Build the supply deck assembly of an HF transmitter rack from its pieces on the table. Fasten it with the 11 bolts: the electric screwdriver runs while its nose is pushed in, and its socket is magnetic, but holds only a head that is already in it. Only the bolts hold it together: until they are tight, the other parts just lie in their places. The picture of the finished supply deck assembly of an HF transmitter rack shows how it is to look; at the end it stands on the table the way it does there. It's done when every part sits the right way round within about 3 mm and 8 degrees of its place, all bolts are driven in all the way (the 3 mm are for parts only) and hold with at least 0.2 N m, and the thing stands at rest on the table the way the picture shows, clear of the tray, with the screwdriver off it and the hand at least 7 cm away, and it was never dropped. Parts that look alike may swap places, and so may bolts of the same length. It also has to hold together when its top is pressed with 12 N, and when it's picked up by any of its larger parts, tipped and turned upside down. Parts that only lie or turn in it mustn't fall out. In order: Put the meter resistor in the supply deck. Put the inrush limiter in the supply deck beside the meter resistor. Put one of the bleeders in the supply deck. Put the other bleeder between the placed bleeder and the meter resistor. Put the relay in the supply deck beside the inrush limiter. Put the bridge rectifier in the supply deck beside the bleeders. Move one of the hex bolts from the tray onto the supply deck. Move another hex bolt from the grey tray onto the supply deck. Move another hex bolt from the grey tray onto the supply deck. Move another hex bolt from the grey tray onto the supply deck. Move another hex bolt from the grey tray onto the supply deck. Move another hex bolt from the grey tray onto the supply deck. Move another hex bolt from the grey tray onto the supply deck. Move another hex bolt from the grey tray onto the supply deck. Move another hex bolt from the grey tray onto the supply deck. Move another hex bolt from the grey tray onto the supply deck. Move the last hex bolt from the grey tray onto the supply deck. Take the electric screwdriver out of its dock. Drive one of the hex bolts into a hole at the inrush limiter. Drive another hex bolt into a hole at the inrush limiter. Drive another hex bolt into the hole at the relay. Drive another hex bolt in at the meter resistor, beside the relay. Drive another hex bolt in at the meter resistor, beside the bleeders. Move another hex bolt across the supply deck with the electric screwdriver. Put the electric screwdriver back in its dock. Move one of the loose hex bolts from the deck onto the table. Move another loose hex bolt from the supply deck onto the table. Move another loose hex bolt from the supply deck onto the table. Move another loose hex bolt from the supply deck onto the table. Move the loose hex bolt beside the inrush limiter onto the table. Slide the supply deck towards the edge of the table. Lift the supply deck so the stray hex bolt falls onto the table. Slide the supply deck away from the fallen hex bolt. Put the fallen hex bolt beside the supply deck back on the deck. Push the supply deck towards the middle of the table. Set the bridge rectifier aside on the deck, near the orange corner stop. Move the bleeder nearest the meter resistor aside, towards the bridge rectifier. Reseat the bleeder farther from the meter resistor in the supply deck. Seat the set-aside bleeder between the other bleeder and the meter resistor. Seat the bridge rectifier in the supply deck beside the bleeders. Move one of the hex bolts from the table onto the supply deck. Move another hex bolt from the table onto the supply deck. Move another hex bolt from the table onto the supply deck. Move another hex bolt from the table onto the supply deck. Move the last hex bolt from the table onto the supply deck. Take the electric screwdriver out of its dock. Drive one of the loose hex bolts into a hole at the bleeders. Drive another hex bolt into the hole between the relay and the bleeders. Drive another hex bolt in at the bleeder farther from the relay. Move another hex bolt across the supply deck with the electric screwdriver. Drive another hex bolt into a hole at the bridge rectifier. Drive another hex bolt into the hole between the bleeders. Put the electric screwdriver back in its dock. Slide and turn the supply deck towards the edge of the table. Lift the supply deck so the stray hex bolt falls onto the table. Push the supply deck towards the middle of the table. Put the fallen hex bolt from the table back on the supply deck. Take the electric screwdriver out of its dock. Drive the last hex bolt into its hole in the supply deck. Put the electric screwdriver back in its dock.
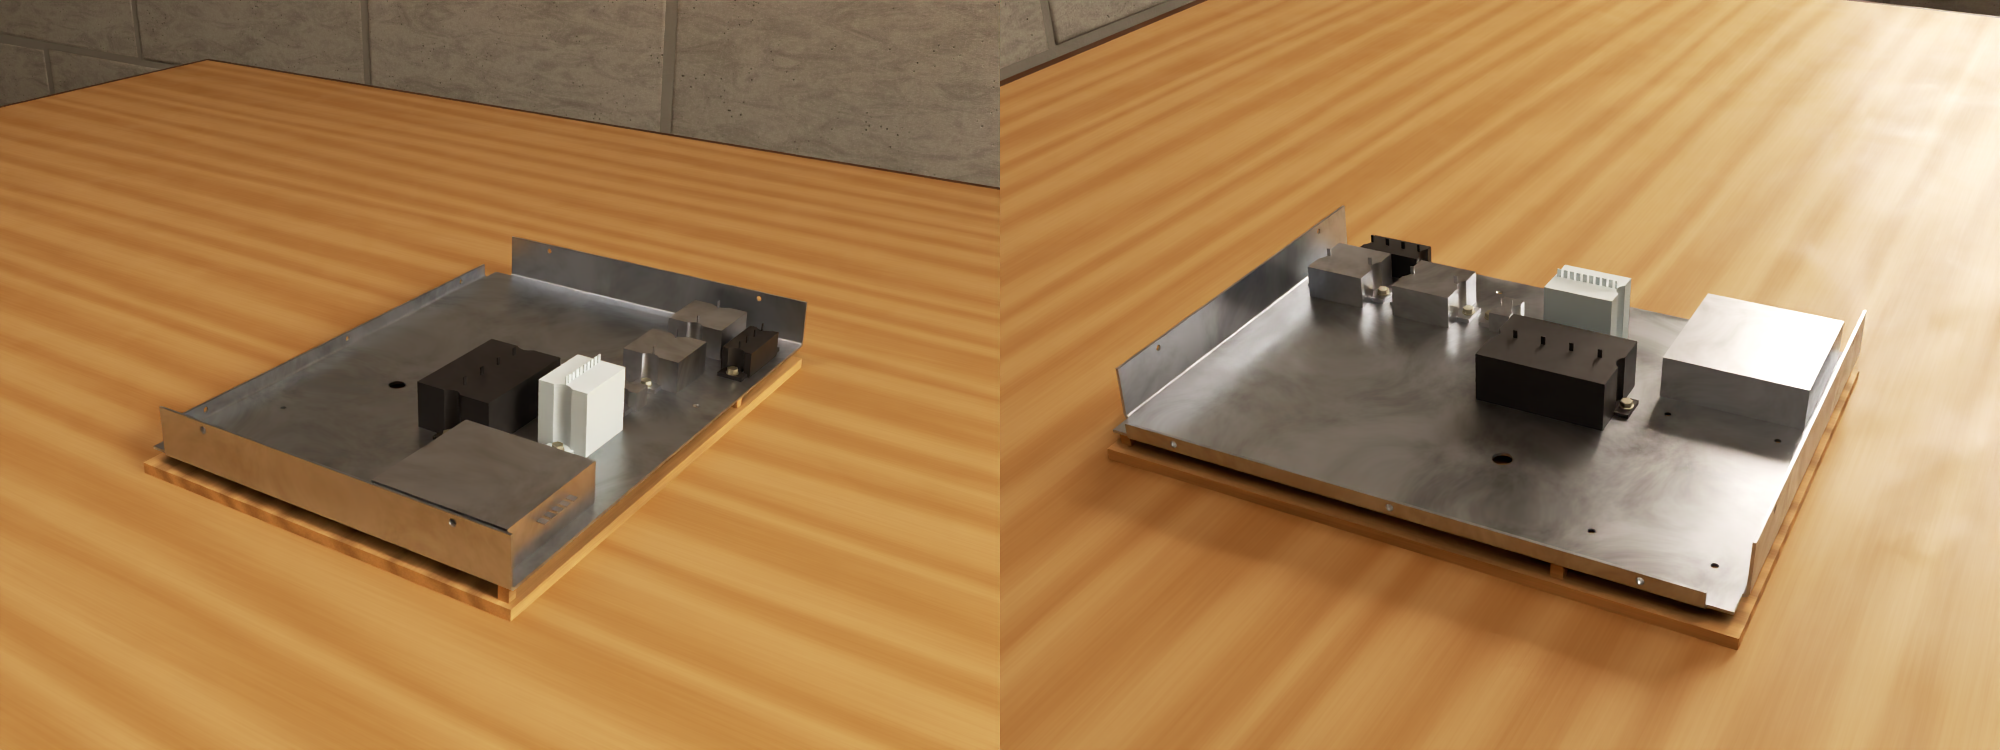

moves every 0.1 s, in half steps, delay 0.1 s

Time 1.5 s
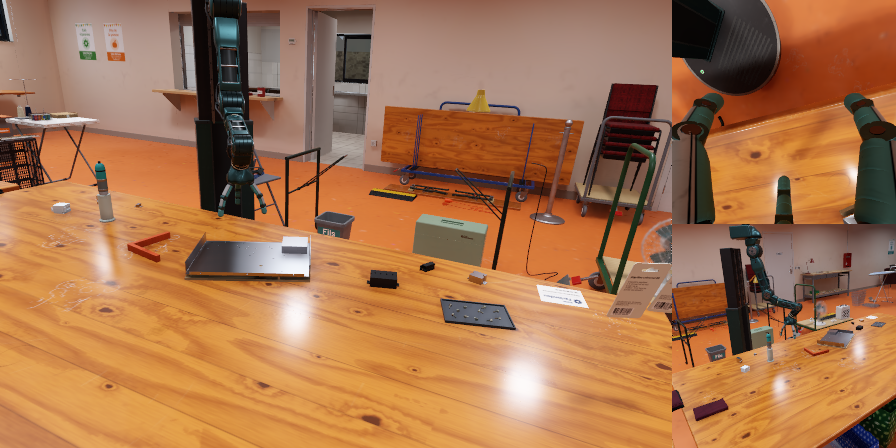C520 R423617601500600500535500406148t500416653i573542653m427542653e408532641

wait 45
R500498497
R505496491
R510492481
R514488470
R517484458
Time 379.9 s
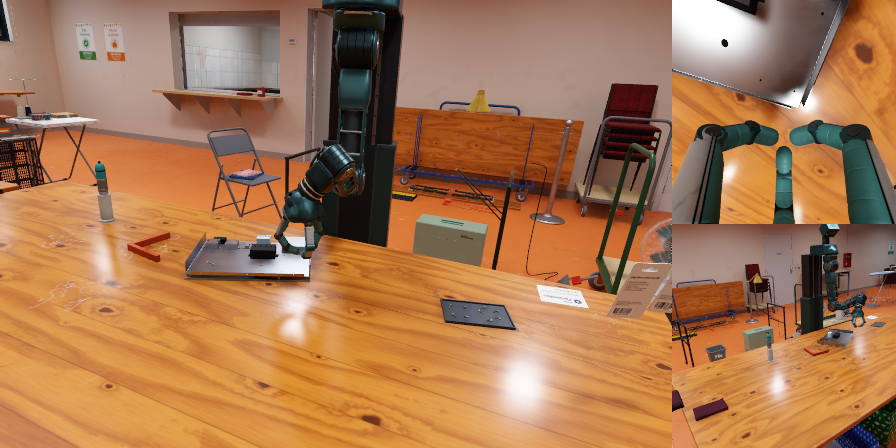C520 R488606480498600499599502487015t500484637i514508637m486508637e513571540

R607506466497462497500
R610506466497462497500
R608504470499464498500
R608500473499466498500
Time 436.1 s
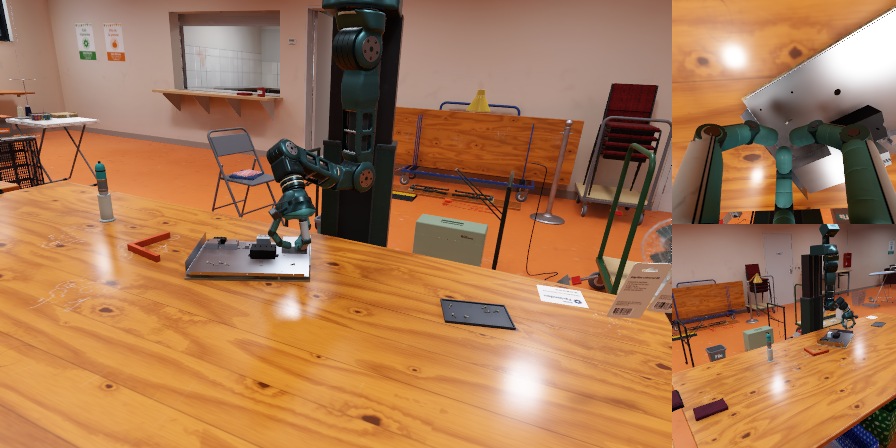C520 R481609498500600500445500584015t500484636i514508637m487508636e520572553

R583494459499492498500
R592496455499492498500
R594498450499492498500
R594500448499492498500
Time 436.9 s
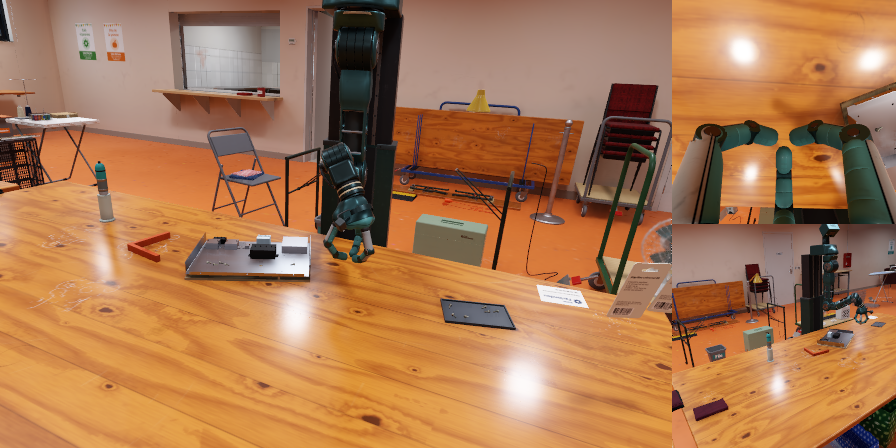C520 R518607479499600500436499577015t500484636i514508637m487508636e516572553

R597504451499492498500
R598504449499492498500
R596504449499492498500
R594502450499492498500
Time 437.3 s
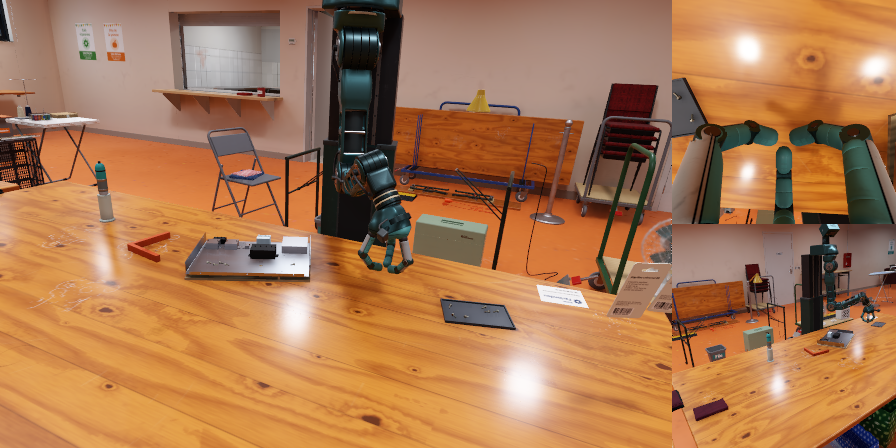C520 R538608469499600500431499572015t500484636i514508637m487508636e516572543

R591504453499492498500
R591504456499492498500
R591504456499492498500
R589502457499492498500
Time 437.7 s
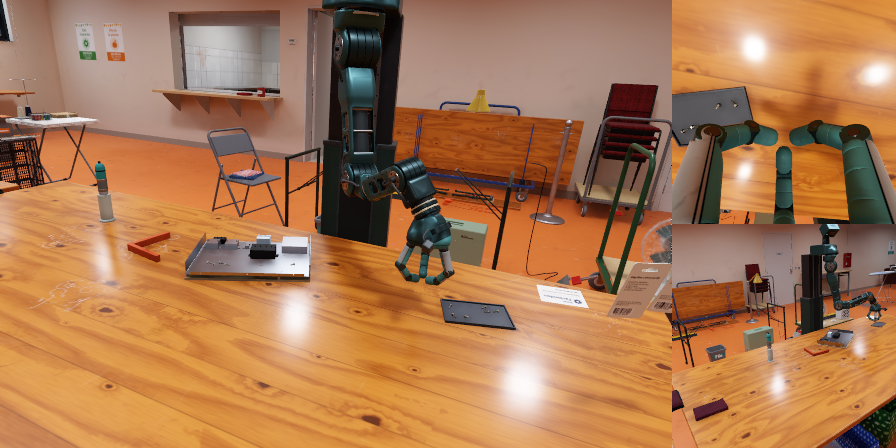C520 R557609459499600500427499568015t500484636i514508637m487508636e522569530

R577502462499492498500
R561502470499494498500
R540500480
R523498486499498498500
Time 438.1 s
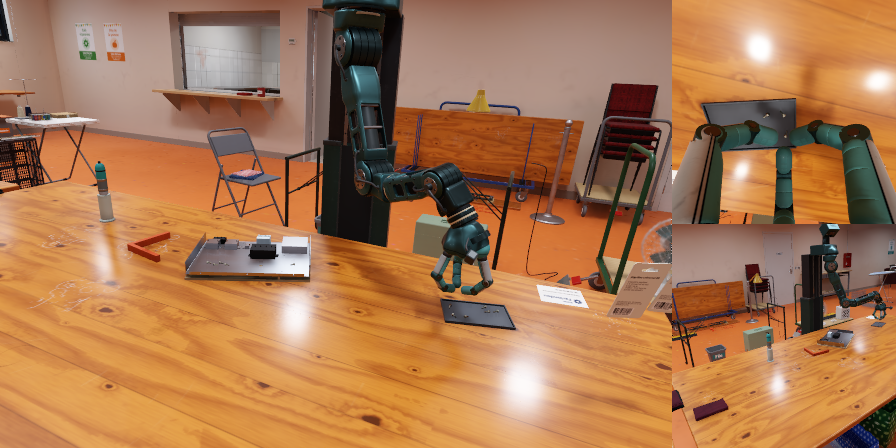C520 R574610451499600500423499564015t500484636i514508637m487508636e530565519

R509498495
R502498499
hold
hold
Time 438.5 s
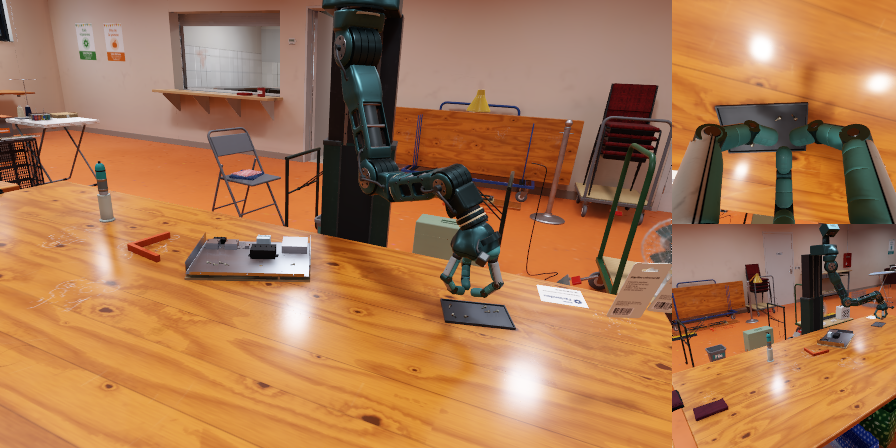C520 R577610449499600499423500564015t500484636i514508637m487508636e532564517

hold
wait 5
R500500500502498499500
R502500499502494499500
R503500500500486500500
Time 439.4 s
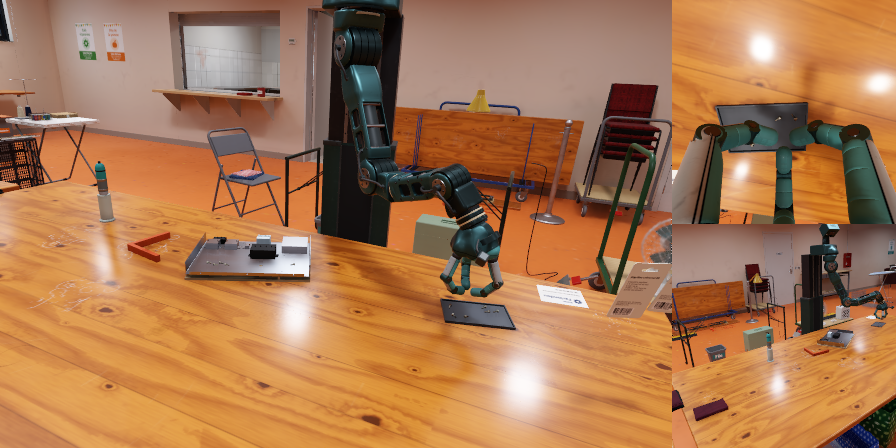C520 R577610449500600500422500563015t500484636i514508637m487508636e532564517

R503500503498472501500
R503500503500460500500
R505498503500448500500
R507498502500438500500
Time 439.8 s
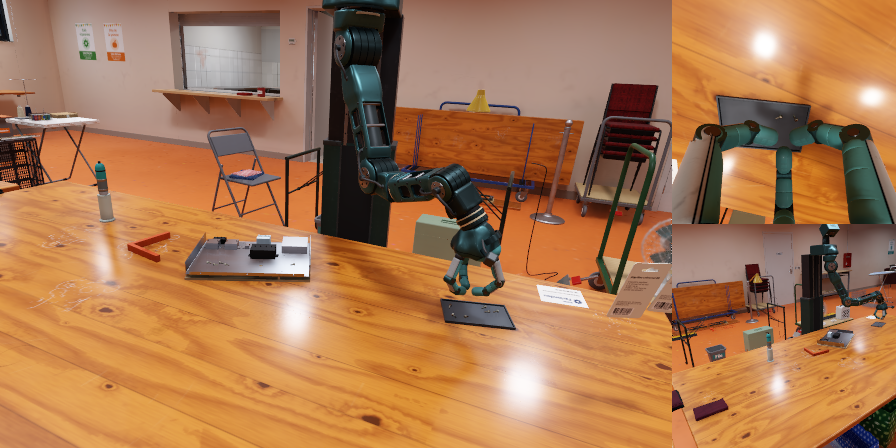C520 R578610449500600499412500548015t500484636i514508637m487508636e532563515

R508498504500434500500
R508500504502434499500
R508500504502432499500
R508502504500434500500
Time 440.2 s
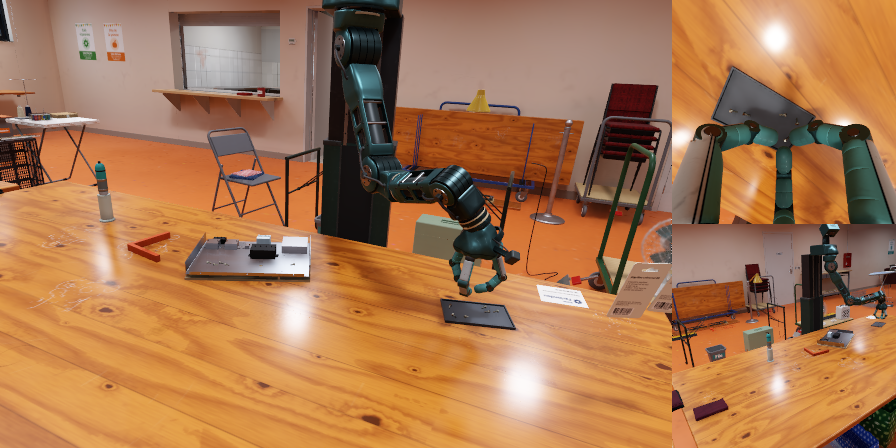C520 R579609450500600499400500503015t500484636i514508637m487508636e533560510

R507508502498442501500
R507514502498450501500
R504524502497464500500
R503534503494476499500
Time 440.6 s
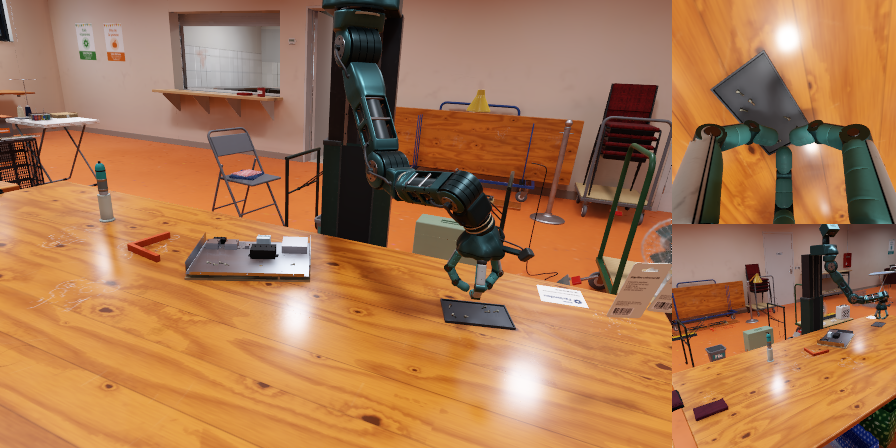C520 R581611451500600499408499461015t500484636i514508637m487508636e536556504

R501540504493488501500
R501542504493496501500
R500540503
R500534500497502500500
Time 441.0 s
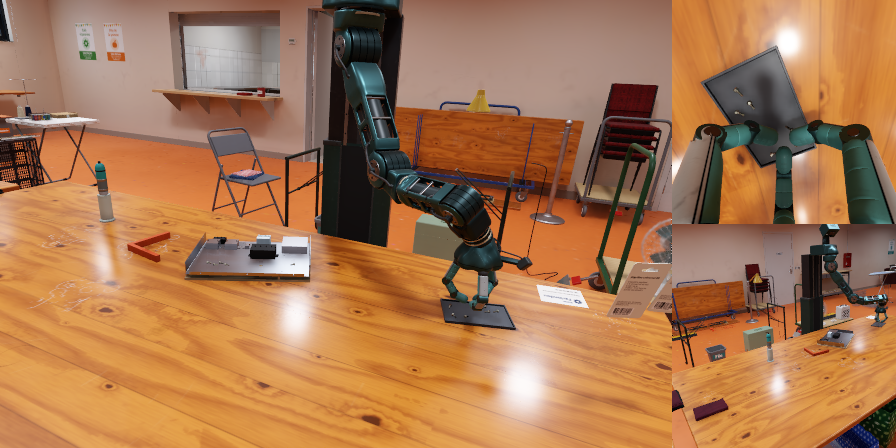C520 R581619451500600494413497451015t500484636i514508637m487508636e537556505

R500524497
R499518498
R499512498
R500508500
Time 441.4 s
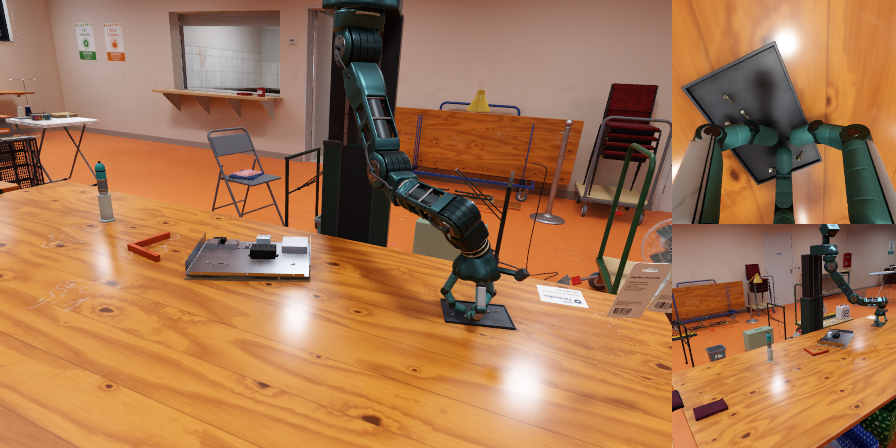C520 R581625451500600493413497451015t500484636i514508637m487508636e537556505

R500504500
Rt500503500i497498500m503499500
R499502498500498500500t500505501i496497500m504498501
Ri495497500
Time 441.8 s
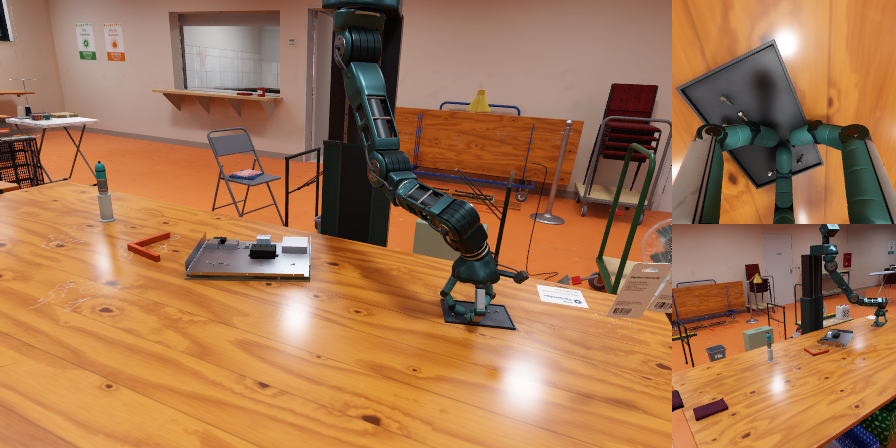C520 R581626451500600493413497451012t500486636i512507637m488507636e537556504

R500502500500498500500t500504501i495497500m504498501
R500502500500496500500t500504500i495497500m504498500
Rt500504500i495497500m504498500
Rt500505500i500500499m500500499
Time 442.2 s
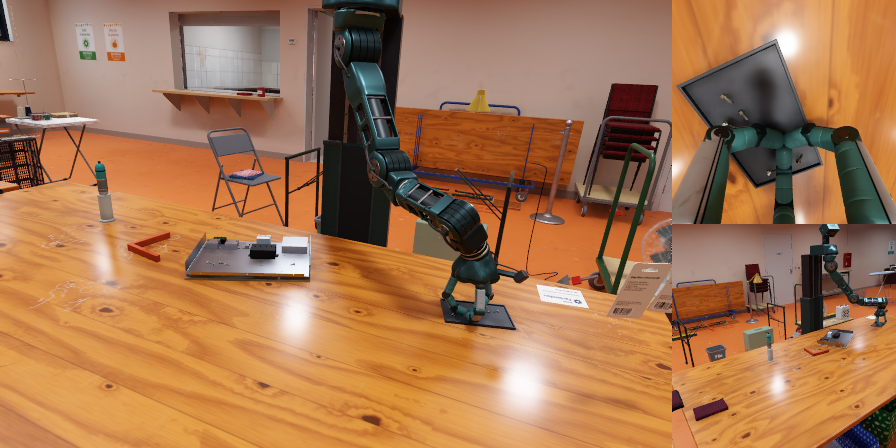C520 R581626451501600493414497449001t500491637i507504637m492504637e537556504

Rt500501499i497498497m502499498
Rt500502497i495497495m505497496
hold
R500502500500498500500
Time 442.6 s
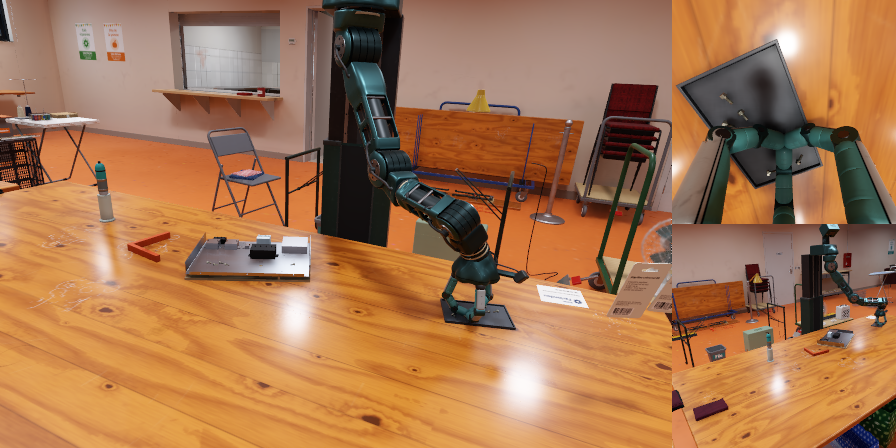C520 R581626451501600493414497449000t500492636i507504636m493504636e537556504

hold
hold
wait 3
R500500500
R500494500
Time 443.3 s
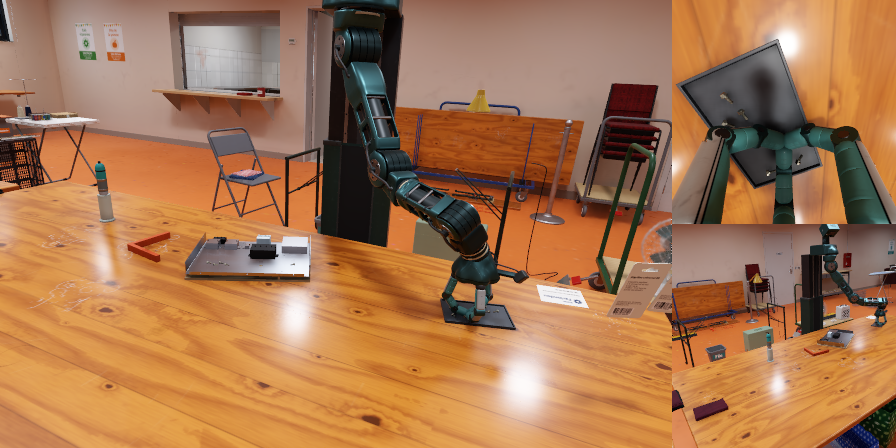C520 R581626451501600493414497448000t500492636i507504636m493504636e537556504

R500482500
R499470498503502500500
R499456498506502501500
R499448498507502499500
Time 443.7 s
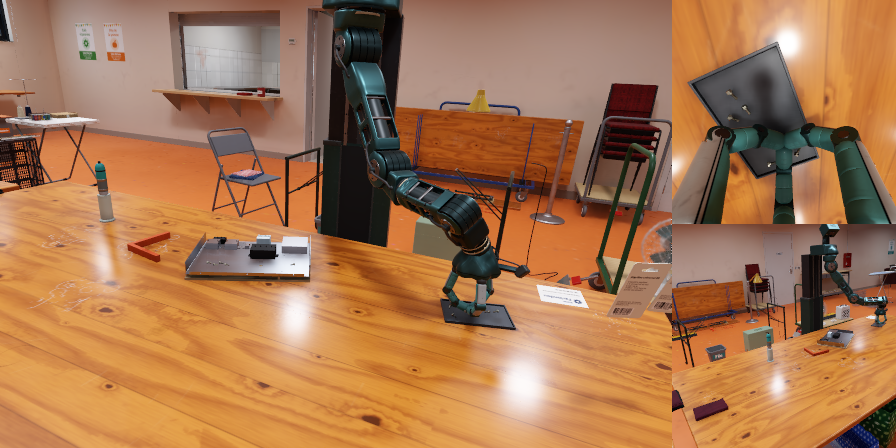C520 R581622451500600494414497449000t500492636i507504636m493504636e537556504

R499446498507500499500
R499454498506500501500
R502466499504500502500
R502480499504500502500
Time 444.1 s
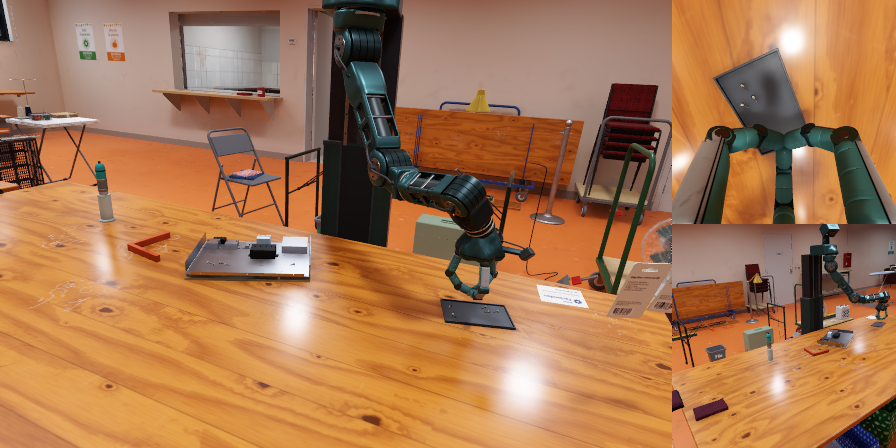C520 R581611451501600498414500449000t500492636i507504636m493504636e537555502

hold
hold
hold
hold
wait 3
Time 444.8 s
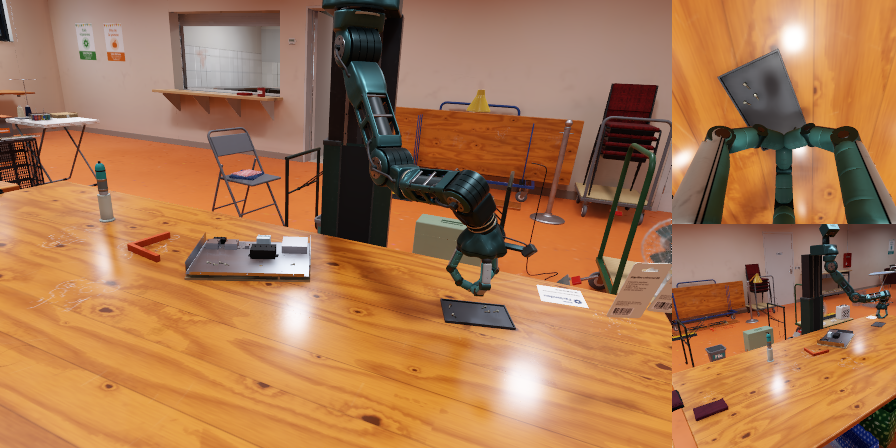C520 R581609451500600500414500449000t500492636i507504636m493504636e538554501

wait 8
R494498502497500500500
R486494509494498499500
R472490516486494499500
R454486526477488501500
R436488535467480504500
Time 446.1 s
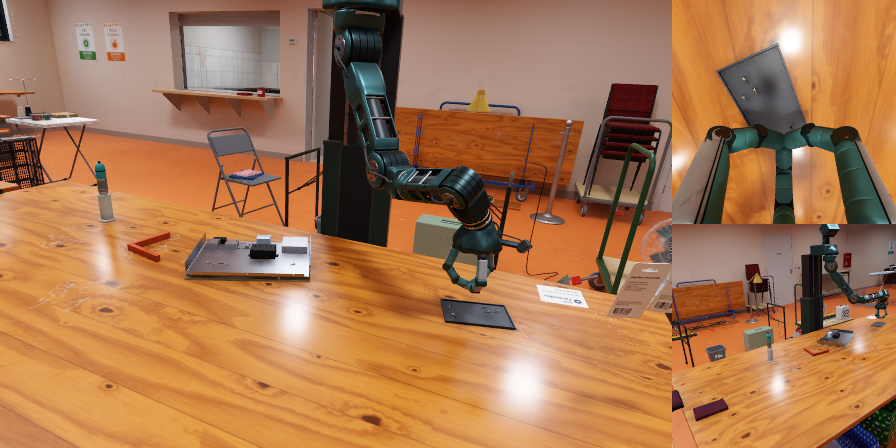C520 R578608452501600495415498447000t500492636i507504636m493504636e535557505

R420492541460472505500
R412494544454464507500
R414498543455458511500i495497497
R417498541456452516500
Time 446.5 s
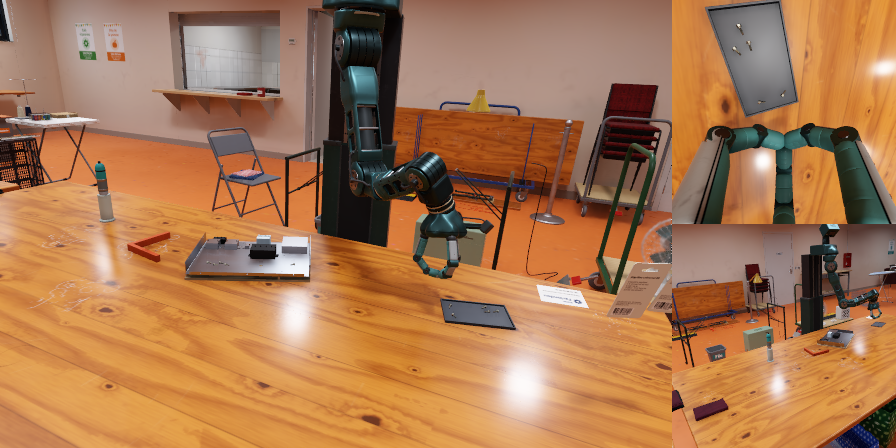C520 R562606459502594467427479435000t500492636i507504636m493504636e525568525

R422496534460448520500
R425496529464446525500
R431500523467444530500
R437502524473444533500
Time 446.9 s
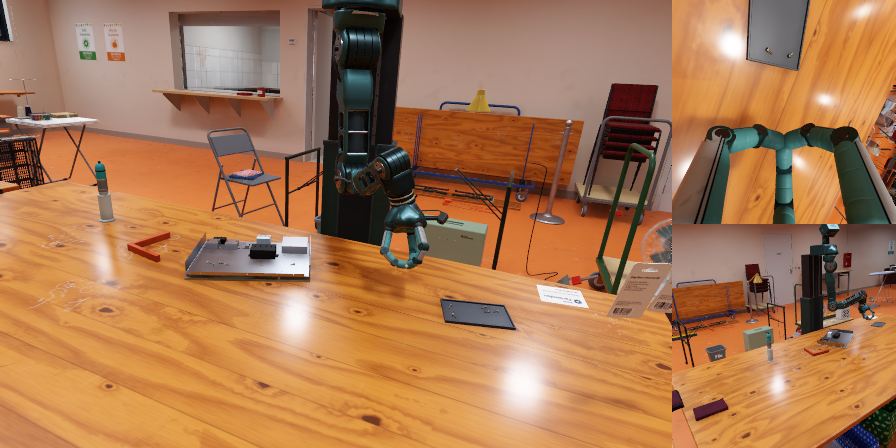C520 R546605466507581442458450424000t500492636i507504636m493504636e516572545

R439504527478444536500
R439504527484442540500
R441504526488442541500
R441502523493444542500
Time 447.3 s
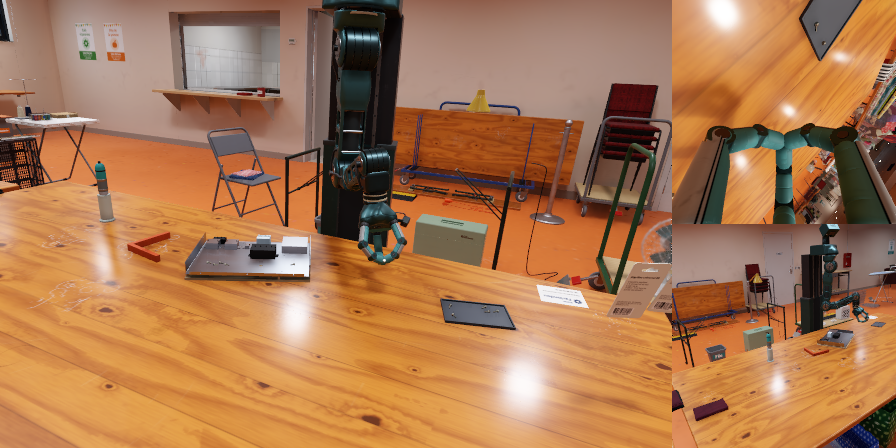C520 R533605472515574434505433426000t500492636i507504636m493504636e513571558

R438502523500444544500
R435500522507444543500
R435500522513444541500
R434498524518446540500
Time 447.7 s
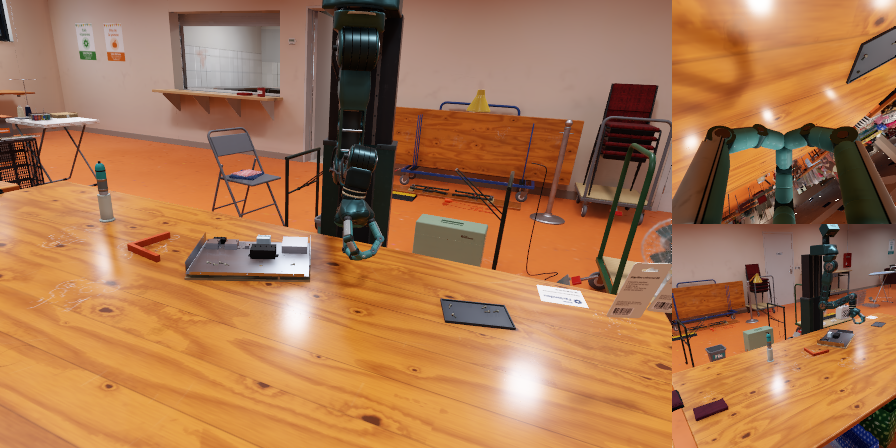C520 R520605477519578441553441439000t500492636i507504636m493504636e514571563

R431498526523446540500
R425498526528446537500
R421500527532446533500
R414504528534450529500
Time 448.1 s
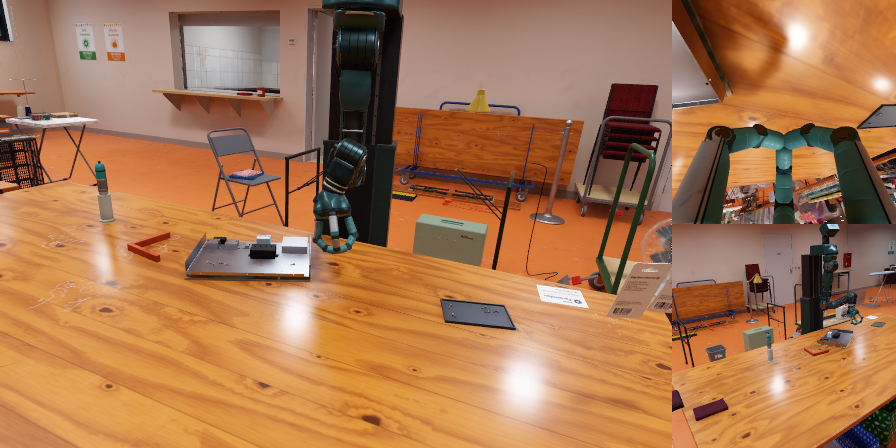C520 R505605484516591462586468461000t500492636i507504636m493504636e516571561

R408508530535452526500
R406514531531458521500
R410520533525464518500
R423524530518472516500
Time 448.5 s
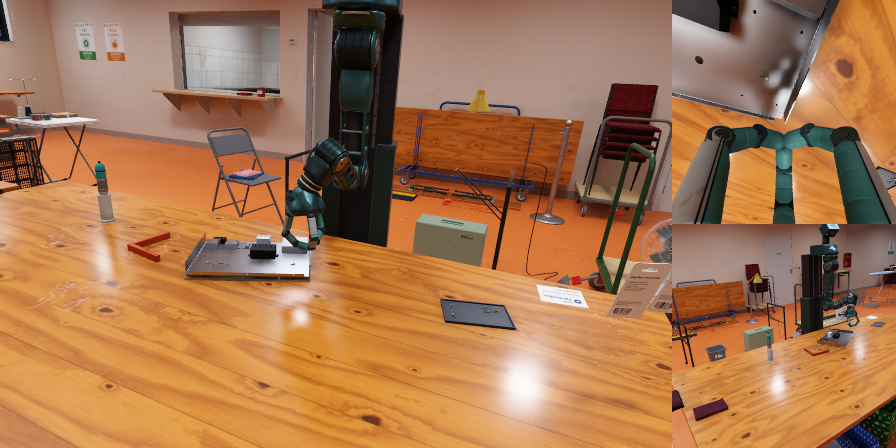C520 R486607491508599489599491489000t500492636i507504636m493504636e517572555

R442526525510482512500
R462526516506488508500
R481522508504494505500
R493514501
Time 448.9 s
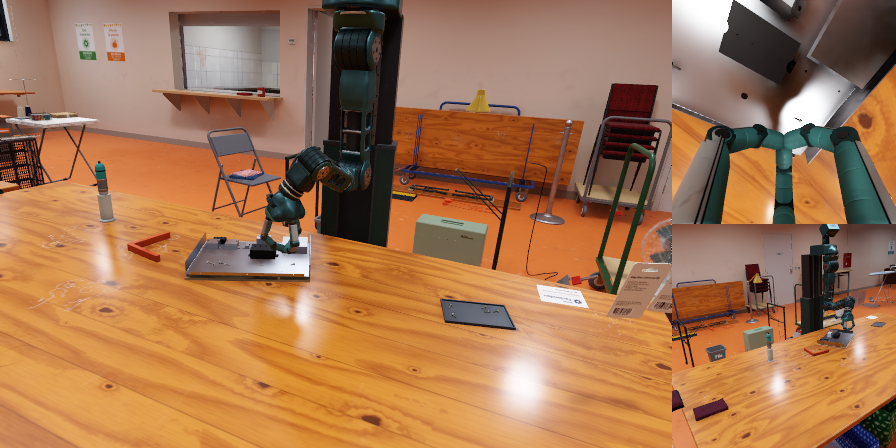C520 R473612497501600500600499503000t500492636i507504636m493504636e518572555

hold
R500502500498500501500
R500500500
hold
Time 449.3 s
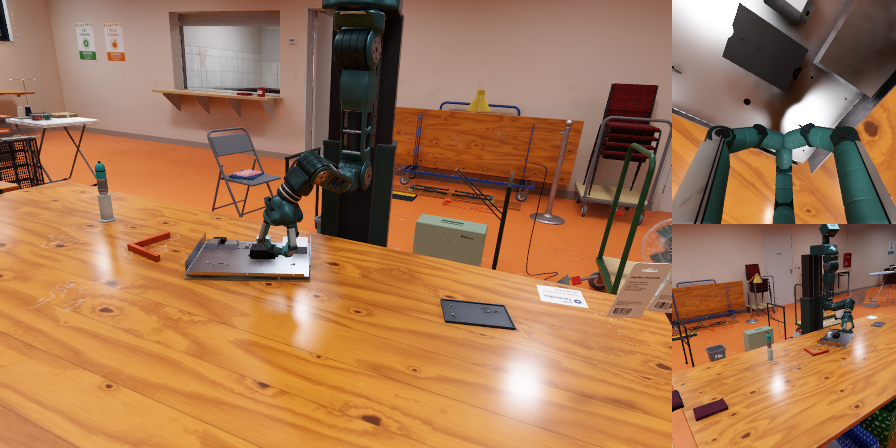C520 R472614498500600501600500504000t500492636i507504636m493504636e519571556

hold
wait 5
R500502500
R502506499
R502514499
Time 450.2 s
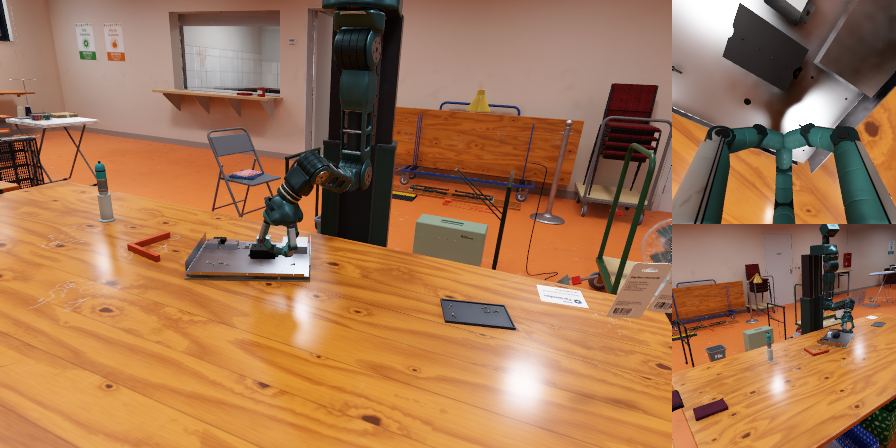C520 R472614498500600500600500504000t500492636i507504636m493504636e519571556

R500522500
R500526500
R500528500
R502526499
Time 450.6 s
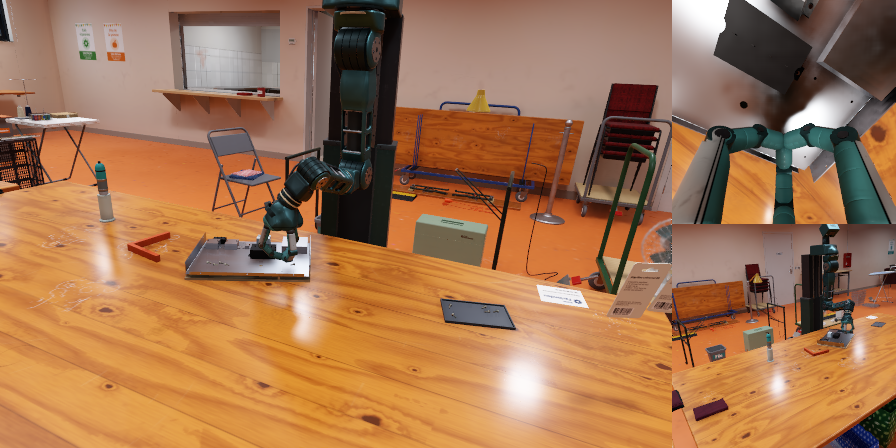C520 R472618498500600500600500504000t500492636i507504636m493504636e519571557

R500520500
R500512500
R500508500
R500504500
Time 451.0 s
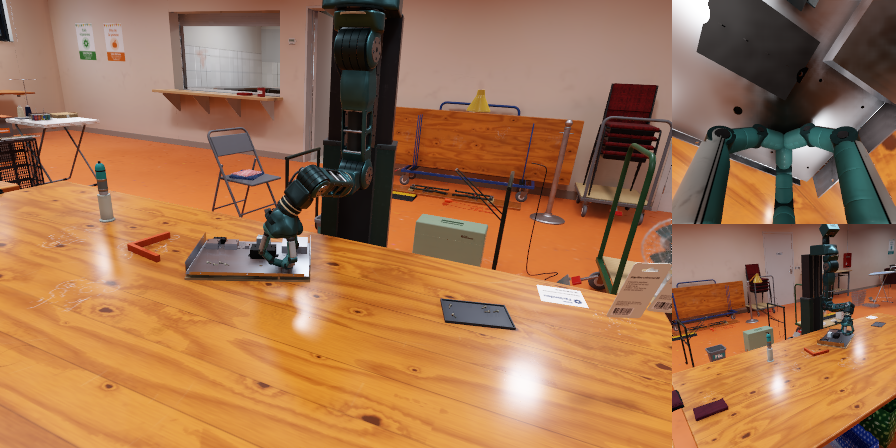C520 R472622497500600500600500504000t500492636i507504636m493504636e519571557

R500502500t500499499i499500498m501500498
Rt500494500i504503499m496502500
Rt500492501i507504500m494504501
Rt500494501i507504501m494504501
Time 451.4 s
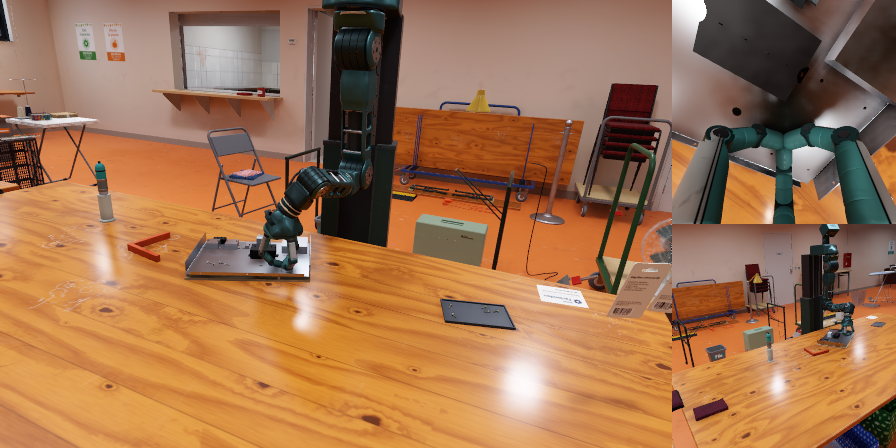C520 R472623497500600500600500504002t500490635i508504636m492505635e519571557

Ri504502501
hold
hold
hold
